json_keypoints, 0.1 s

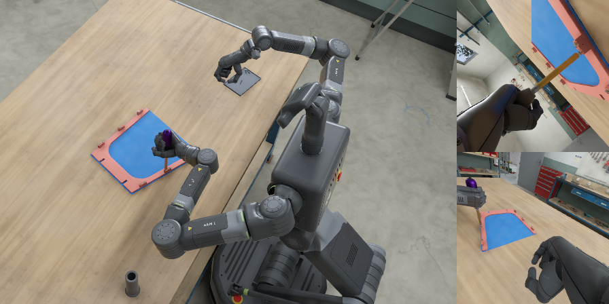R 451 -280 194, -12 33 -94, 94 35 0, 0, tips 18 36 106, 19 58 108, 6 44 74, -10 40 66, -21 39 59. L 555 114 166, 83 55 -9, -53 83 16, 0, tips 36 -62 103, 20 -35 71, 5 -34 71, -9 -30 67, -21 -29 65. Base. Camera 2 1030 1631, 17 -57 -80, -89 -43 12
{"right": {"points": [465.1, -318.7, 306.1, 441.3, -283.1, 193.6, 460.0, -276.1, 193.6], "thumb": [17.9, 36.0, 105.9], "index": [18.7, 58.0, 107.9], "middle": [6.1, 43.7, 74.3], "ring": [-9.9, 40.1, 66.2], "little": [-21.2, 39.1, 59.3]}, "left": {"points": [455.1, 48.6, 177.0, 549.6, 122.7, 167.3, 560.2, 106.0, 164.2], "thumb": [35.7, -62.4, 102.9], "index": [19.9, -35.3, 70.9], "middle": [5.1, -34.0, 70.7], "ring": [-9.1, -29.7, 66.9], "little": [-21.0, -28.7, 65.1]}, "base": [0.0, 0.0, 0.000]}

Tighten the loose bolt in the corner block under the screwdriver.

{"right": {"points": [464.8, -318.7, 306.3, 440.9, -283.1, 193.8, 459.7, -276.1, 193.8], "thumb": [18.0, 36.1, 105.9], "index": [18.6, 58.0, 107.9], "middle": [6.0, 43.8, 74.5], "ring": [-9.9, 40.2, 65.6], "little": [-20.7, 39.3, 58.7]}, "left": {"points": [454.8, 49.4, 175.5, 549.1, 123.5, 165.1, 559.8, 106.8, 162.0], "thumb": [34.4, -64.9, 101.6], "index": [20.6, -43.5, 57.1], "middle": [5.5, -43.0, 57.7], "ring": [-9.9, -40.7, 52.0], "little": [-22.0, -38.8, 47.2]}, "base": [-0.2, 0.0, 0.000]}
